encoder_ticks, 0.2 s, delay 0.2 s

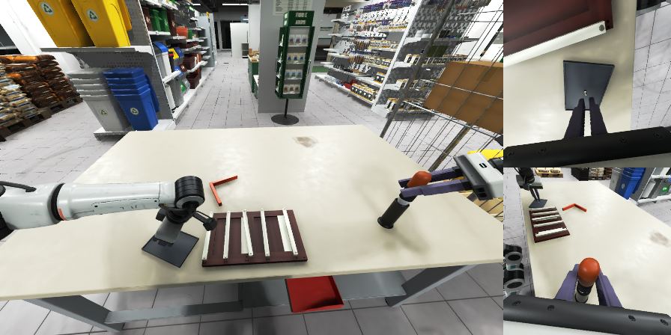R joints 48 80 -45 65 -51 80 -80, 489 -497 170, 40 63 -67, 84 -54 0, 35. L joints 83 31 -103 101 -114 102 -27, 452 246 33, 8 50 -86, -98 17 1, 11. Torso joints 311. Base. Head -4 38. Camera 156 -6 533, 79 -5 -62, -7 -100 0
2598,2962,1537,2782,1473,2961,1139,35,2991,2401,874,3200,755,3213,1735,11,311,0,0,2048,2004,2480

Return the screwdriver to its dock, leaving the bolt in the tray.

2632,2964,1499,2781,1481,2962,1141,0,3021,2401,855,3208,781,3206,1741,11,309,0,0,2048,2003,2480
